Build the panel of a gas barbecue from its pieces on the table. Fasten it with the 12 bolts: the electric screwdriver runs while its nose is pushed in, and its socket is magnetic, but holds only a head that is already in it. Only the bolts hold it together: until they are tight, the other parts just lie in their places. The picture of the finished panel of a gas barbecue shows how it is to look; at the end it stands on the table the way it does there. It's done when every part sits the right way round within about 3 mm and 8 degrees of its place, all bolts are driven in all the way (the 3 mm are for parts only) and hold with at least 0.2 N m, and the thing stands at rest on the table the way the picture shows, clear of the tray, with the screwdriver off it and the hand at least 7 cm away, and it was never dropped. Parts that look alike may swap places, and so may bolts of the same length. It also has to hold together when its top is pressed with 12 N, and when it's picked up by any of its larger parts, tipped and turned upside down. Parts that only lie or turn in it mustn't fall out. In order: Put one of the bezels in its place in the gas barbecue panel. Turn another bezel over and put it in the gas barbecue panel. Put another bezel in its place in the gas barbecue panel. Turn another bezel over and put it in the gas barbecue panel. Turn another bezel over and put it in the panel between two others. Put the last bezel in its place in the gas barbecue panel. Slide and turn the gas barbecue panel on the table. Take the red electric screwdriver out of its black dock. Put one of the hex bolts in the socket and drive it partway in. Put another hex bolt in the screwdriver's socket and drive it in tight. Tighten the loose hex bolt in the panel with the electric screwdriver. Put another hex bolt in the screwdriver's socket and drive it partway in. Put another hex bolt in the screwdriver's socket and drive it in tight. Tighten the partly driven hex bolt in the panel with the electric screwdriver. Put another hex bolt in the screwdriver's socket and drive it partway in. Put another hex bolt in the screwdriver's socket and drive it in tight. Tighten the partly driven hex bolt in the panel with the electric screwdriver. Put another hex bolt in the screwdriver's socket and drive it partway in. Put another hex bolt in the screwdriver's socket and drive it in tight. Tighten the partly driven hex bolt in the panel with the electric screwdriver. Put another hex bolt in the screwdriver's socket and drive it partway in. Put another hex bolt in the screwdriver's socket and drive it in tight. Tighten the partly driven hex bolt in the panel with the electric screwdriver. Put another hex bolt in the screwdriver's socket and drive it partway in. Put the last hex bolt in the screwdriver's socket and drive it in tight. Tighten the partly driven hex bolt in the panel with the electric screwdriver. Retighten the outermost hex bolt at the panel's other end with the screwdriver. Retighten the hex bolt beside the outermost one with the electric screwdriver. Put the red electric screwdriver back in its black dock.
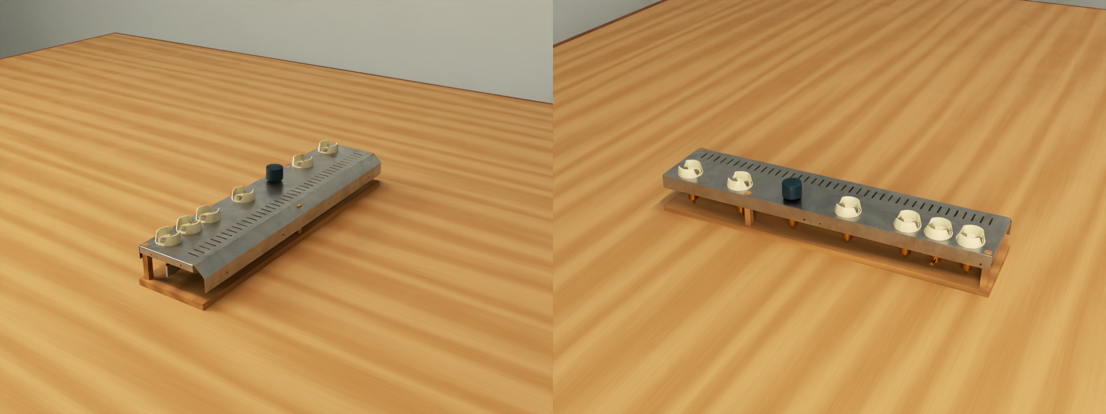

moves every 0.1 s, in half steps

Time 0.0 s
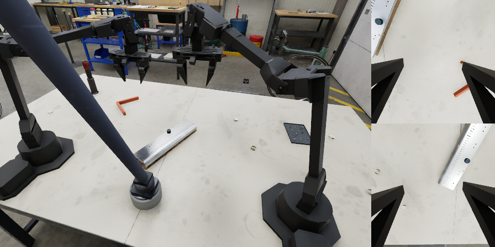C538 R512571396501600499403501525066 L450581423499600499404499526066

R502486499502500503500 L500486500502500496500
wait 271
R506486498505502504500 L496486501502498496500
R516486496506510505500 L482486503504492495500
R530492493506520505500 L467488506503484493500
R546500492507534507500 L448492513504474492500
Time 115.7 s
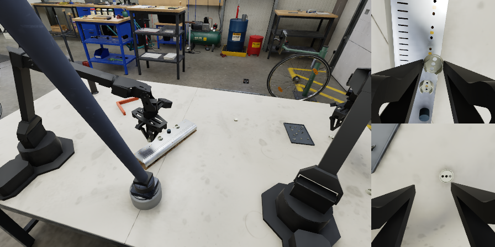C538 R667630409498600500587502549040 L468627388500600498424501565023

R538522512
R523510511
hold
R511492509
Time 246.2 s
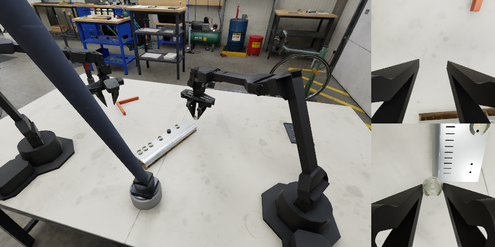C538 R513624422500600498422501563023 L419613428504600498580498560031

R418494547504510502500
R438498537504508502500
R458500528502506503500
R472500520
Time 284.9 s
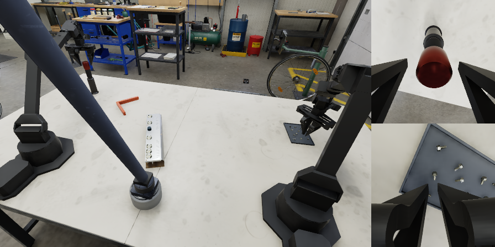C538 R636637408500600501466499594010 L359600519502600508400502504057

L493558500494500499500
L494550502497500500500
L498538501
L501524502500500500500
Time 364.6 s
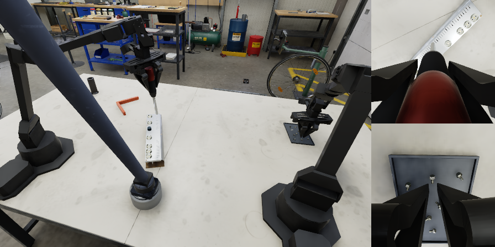C538 R633640408498600504401497514009 L471579404511599498429506430034

R501516502502514499500
R503514500
R504510502502506499500
hold
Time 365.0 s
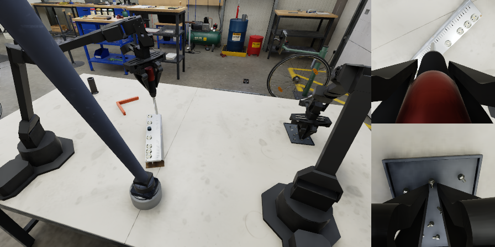C538 R633642408498600504402497520009 L471579404511599498429506430034

hold
R503500500
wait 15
R502496503
R504490505503500498500
R503484508505500496491
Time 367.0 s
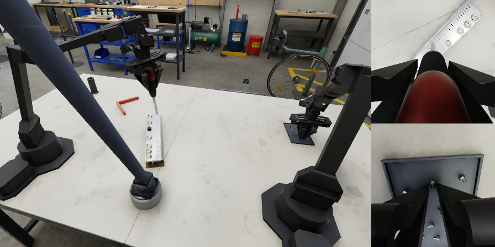C538 R633643408498600504402497520009 L471579404511599498429506430034

R504484509
hold
hold
hold
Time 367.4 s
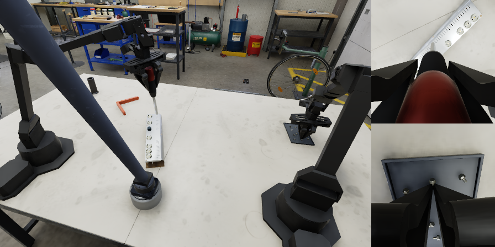C538 R633643408498600504402497520002 L471579404511599498429506430034

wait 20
R504480509506500498500 L500478500501500494500
R507470513508500497500 L501472502501496494500
R508462514509500496500 L502472503498490494500
R509454513 L500476503496478491500
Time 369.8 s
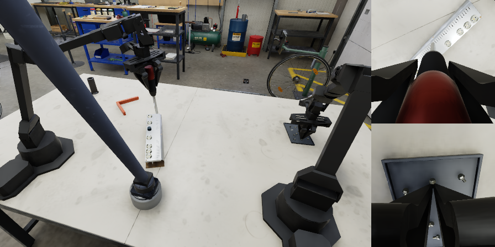C538 R633642408498600504402497520002 L472578404511599498431506428034

R504450512508502497500 L497488502493470490500
R490450510507504500500 L497500502493468490500
R471450508506506505500 L494496502494476492500
R448448510510510510500 L493482500497486490500
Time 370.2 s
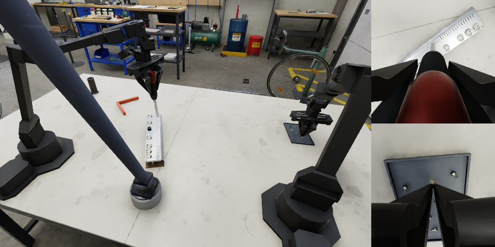C538 R631638408496600505403495523002 L472582405511599495443503418034

R424450508509514516500
R401456507509520523500 L494466499
R383460505508522529500
R370464505508524531500
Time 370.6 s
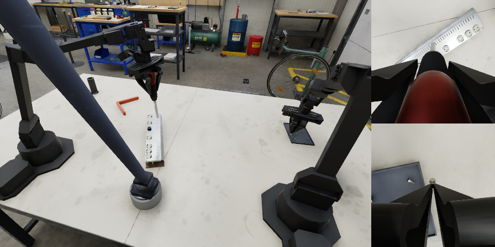C538 R618635409486599508406484531002 L472583405512599495444502417034

R363464505506526533500
R362464503503526535500
R364462502500526534500
R362462500497526537500
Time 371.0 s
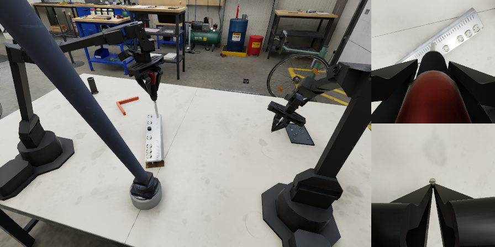C538 R595631409468594511418466547002 L472583405512599495444502417034

R361462499494526536500
R357462497492524537500
R356460495490522537500
R357460497487522537500
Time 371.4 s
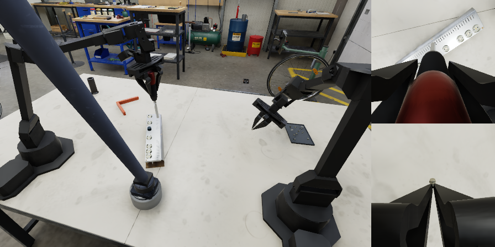C538 R572628409451587510434455560002 L472583405512599495444502417034

R359464496484522536500
R360472494480522537500
R362476496475522538500
R362476500474522536500
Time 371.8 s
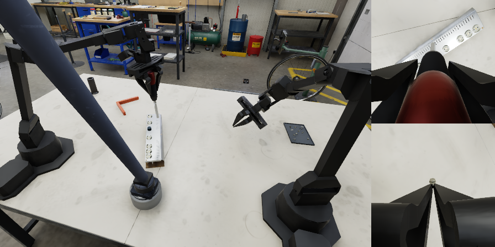C538 R551624408436576507451453573002 L472583405512599495444502417034

R363472505471520535500
R363466508473518534500
R361464506470518534500
R362464503467516533500
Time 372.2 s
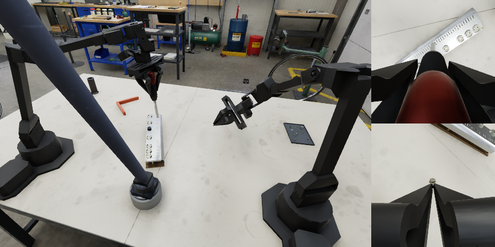C538 R530621408424565502468460586002 L472583405512599495444502417034

R362462503465516533500
R362462503465514533500
R361460502462514532500
R361462499461512531500
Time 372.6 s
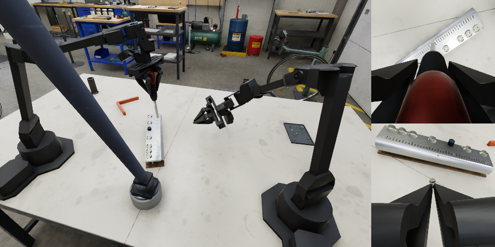C538 R511618407415553497480474594002 L472583405512599495444502417034

R366464498459510529500
R373466498464508526500
R381470499469506522500
R391476502476506518500
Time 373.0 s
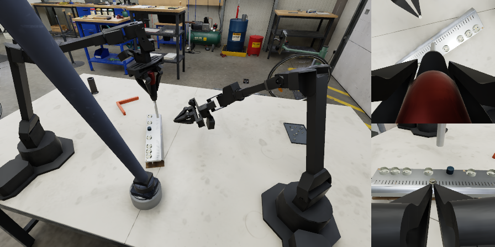C538 R489615406408539490488496599002 L472583405512599495444502417034

R406484503483504514500
R425490505
R445492505496502508500
R459490505
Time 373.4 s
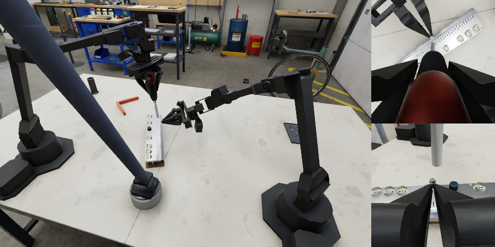C538 R478616406407534489489502599002 L472583405512599495444502417034

R472488505501502504500
hold
hold
R492482506
hold
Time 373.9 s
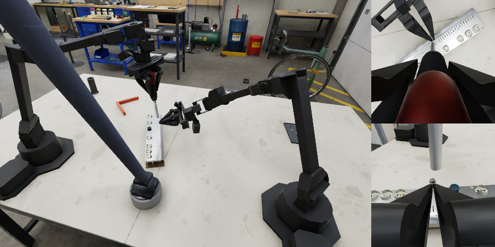C538 R476617406407534489489502599002 L472583405512599495444502417034

hold
hold
hold
hold
hold
hold
hold
hold
L494466499501498492500
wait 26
R494474505504500505500 L497468500
R492460503506500505500 L497472500
R491448504507498507500 L499474498
R489444505
R489440508
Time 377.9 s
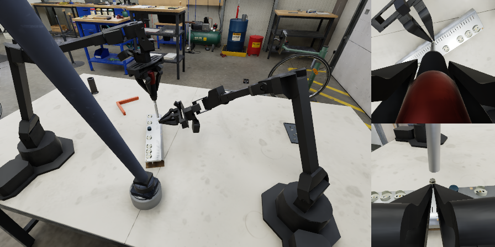C538 R476616406407534489489503599002 L472583405512599495445503417034

R491442504
R492442503 L499474498501500494500
R492440503
R492440503
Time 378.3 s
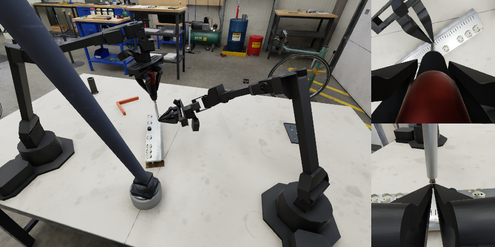C538 R475614407407534489489503599002 L472583405512599495445502417034

R493444500 L497474500
L499476498503506493500
L500474497503518493500
R493452500 L500474497504530492500
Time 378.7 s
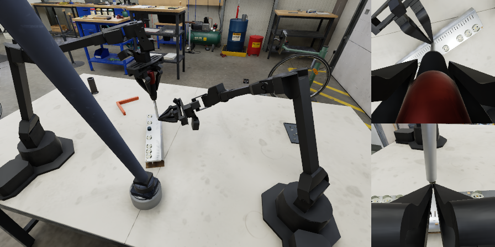C538 R475613407407534489489502599002 L472582405512599495442503418034

R494450502507500507500 L503474498506536491500
R495450504 L506478501507538490500
L504478505510536490500
L502478506510538490500
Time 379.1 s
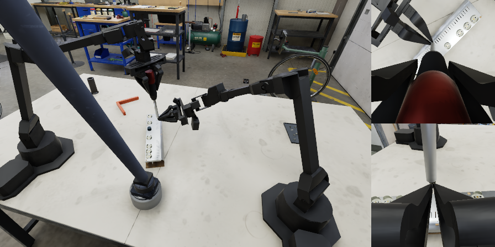C538 R475613407407534489489503599002 L472582405512599495428505430034

L498480504510538493500
L496480498508538494500
L496480495505538494500
R494450505509500509500 L497480492505538494500
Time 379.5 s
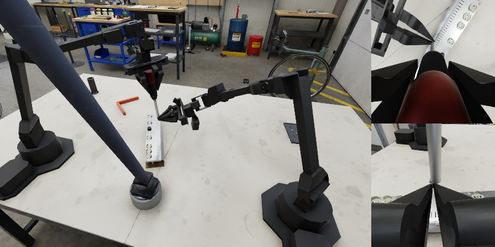C538 R475613407407534488489503599002 L472582405512599496414509450034

L499480491504540492500
L500480493504538492500
L502480496506538491500
L502480499509538491500
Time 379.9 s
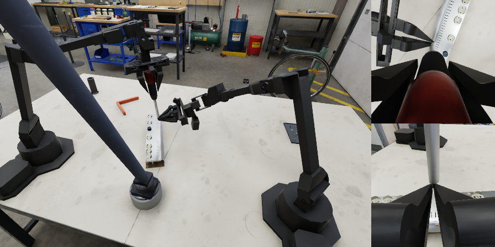C538 R475613407407534488489502599002 L472582405513599496405511470034

L498480501510538493500
R494448505 L496482501508538494500
L493482497506538495500
L492482496506540495500
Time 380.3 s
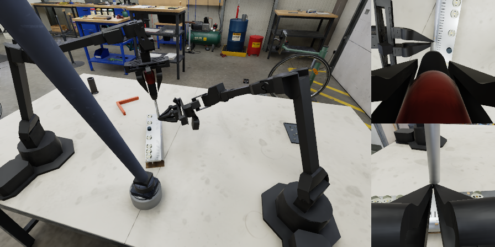C538 R475613407407534489489502599002 L472582405513599496401512492034

R492444503 L496484495505540494500
hold
R492440506508502511500 L498486497499500496500
L498486497498474497500
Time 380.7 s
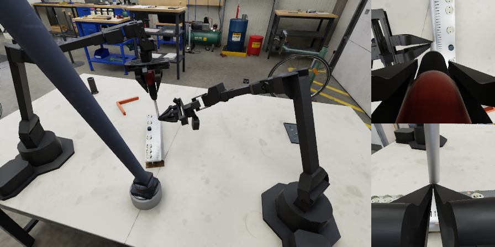C538 R475613407407535488489502599001 L472582405513599496401513508034

L498486497495458496500
L499486498493454497500
L499484498493454497500
L498484497493452497500
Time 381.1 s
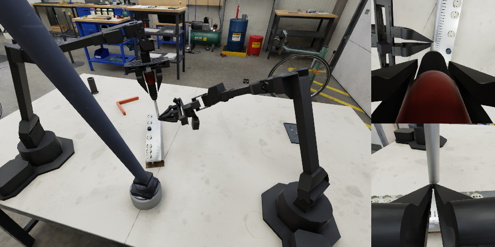C538 R475613407407534489489502599002 L472583405513599496402512486034

L498484497493452497500
L498484497493452497500
L498484497493454497500
L498484497494454499500
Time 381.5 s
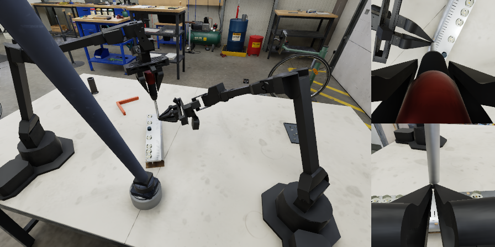C538 R475613407407534489489502599001 L472582405513599496409510459034

L496484495494454499500
L496484495493452497500
L496484495493454497500
L496484495493454497500
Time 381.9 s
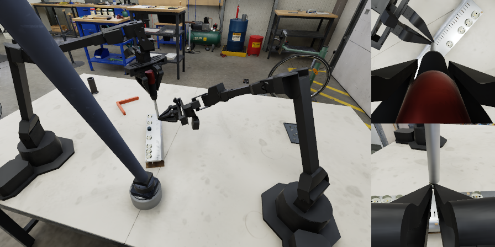C538 R475613407407534489489502599002 L472582405512599496424507436034

L496484495493454497500
L498482497494462499500
L498482497498484497500
L498482497500502497500
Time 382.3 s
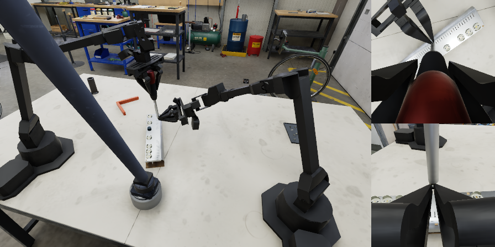C538 R475613407407534489489502599002 L472582405512599496442504419034

L499484498502508496500
R494444505 L499482498
R495450504507500507500 L499480498501504494500
R495454504 L499478498
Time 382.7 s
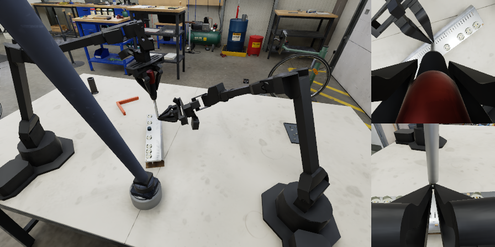C538 R475613407407534489489502599002 L472582405512599495440504420034

hold
L499478498501500494500
hold
hold
hold
hold
hold
hold
hold
L499478498
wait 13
R495456504
L499478498
hold
hold
hold
R497466502505500506500
R497486502502500503500
R498498501500500503500
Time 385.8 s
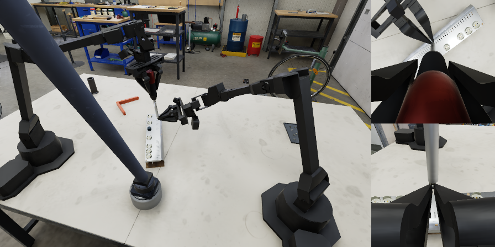C538 R475613407407534489489502599002 L472582405512599495439504421034

R501502502
R503506500
R504504499
R506502501501502502500
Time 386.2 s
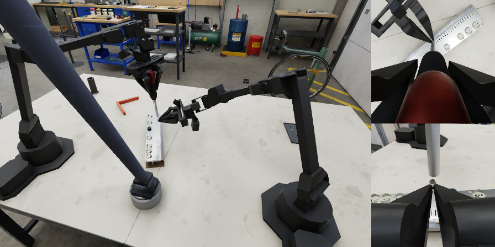C538 R475615406407534488488502599002 L472582405512599495439504421034

R506498501
R506496501
hold
hold
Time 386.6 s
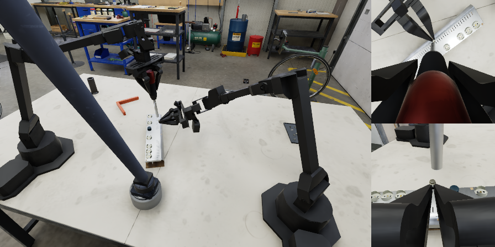C538 R476616406407534488488502599002 L472582405512599495439504421034

hold
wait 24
R504480505
R511470505505500504500
R525466504510500503500
